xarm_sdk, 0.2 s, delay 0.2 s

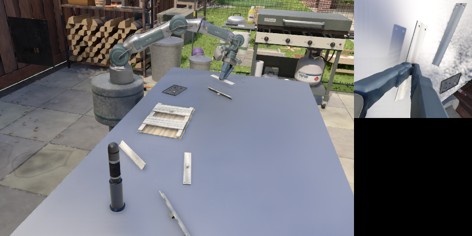R 670 123 57, -25 -31 -92, -57 -72 40, 6. Base. Camera 833 -1678 668, -21 86 -45, 97 26 4
arm.set_servo_cartesian([669.7, 123.4, 56.9, 156.5, 0.0, -38.2])
arm.set_gripper_position(52)
base.move(0.0, 0.0, 0.0)

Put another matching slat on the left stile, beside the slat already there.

arm.set_servo_cartesian([649.0, 59.9, 71.3, 155.4, 0.0, -56.5])
arm.set_gripper_position(29)
base.move(0.0, 0.2, 0.0)
